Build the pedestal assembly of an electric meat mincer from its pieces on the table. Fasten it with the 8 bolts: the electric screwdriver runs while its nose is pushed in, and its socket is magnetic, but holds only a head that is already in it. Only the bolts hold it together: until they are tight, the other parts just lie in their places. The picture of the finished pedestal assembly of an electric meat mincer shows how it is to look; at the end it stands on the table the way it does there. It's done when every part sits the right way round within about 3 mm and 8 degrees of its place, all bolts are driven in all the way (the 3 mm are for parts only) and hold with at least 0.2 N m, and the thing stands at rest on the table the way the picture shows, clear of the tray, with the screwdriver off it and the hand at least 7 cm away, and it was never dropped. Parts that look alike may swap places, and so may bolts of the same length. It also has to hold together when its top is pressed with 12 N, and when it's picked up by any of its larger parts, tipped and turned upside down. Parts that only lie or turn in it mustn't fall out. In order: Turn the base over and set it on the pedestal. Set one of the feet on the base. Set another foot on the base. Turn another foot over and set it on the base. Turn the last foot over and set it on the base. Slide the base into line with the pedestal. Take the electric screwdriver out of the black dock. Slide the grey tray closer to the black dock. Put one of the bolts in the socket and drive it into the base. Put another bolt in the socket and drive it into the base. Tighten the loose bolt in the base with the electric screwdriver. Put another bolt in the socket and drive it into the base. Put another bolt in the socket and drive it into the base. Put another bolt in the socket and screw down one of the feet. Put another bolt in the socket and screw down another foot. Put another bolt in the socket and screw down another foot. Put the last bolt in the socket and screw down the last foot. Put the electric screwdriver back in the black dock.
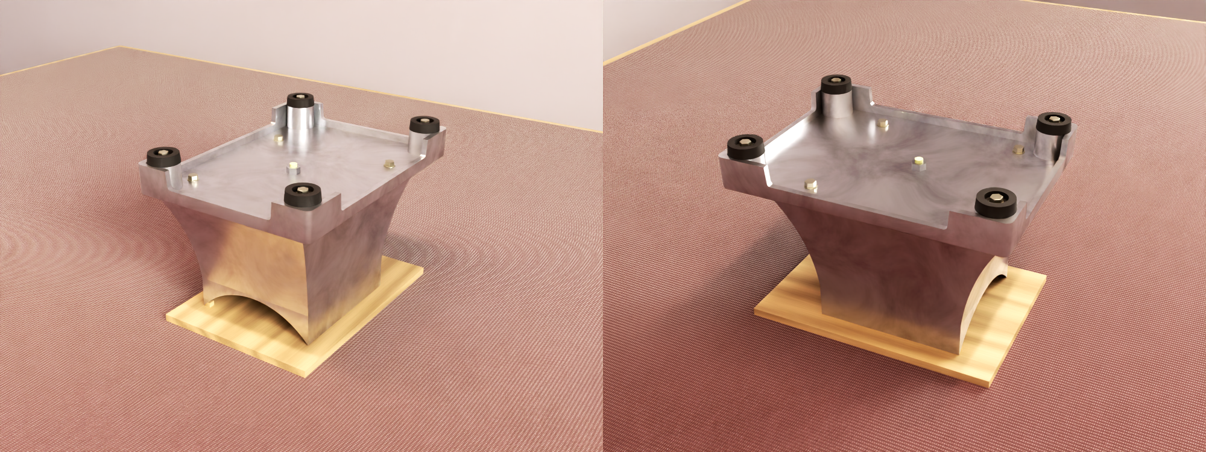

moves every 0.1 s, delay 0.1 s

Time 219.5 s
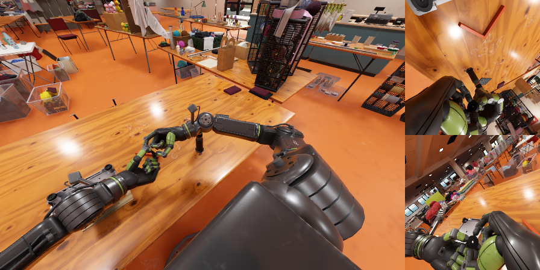C547 R456593318454526415412500548017t518524607i518568608m506545564r490542556l478542551e573590331 L458592321548474584487403477010t518471607i518436608m506455563r489457556l478458551e386589217 E460546

Rm500500506r500500503l501498504
Rm500501504r500500502l500500503
Rr500500502l500501503
Rm500500501r500500502l500500502
Rm500500501r500500502
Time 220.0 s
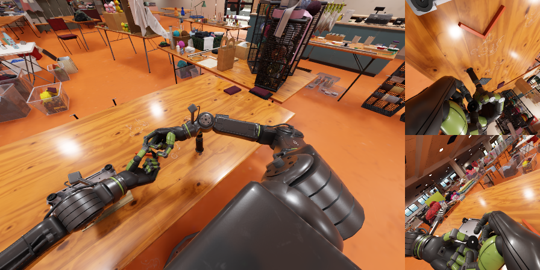C547 R456593318453526415412500548021t517522607i517572608m506544573r490541563l479540558e573590331 L458592321548474584487403477010t518471607i518436608m506455563r489457556l478458551e386589217 E460546

Rr500500502
Rl500500501
hold
Rr500499501
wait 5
Lt499495498
hold
hold
